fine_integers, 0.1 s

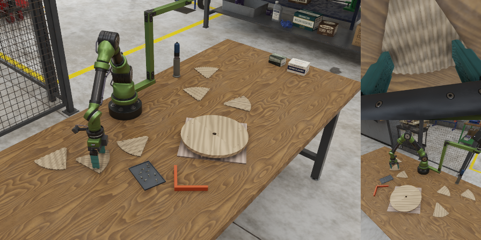R 210 -343 23, 0 0 -100, -60 80 0, 89. Camera 1272 -1065 1079, -53 63 -57, 76 65 2
21021,-34278,2282,-9852,29812,28,8868

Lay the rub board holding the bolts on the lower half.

21067,-34265,2732,-9844,29798,39,9387
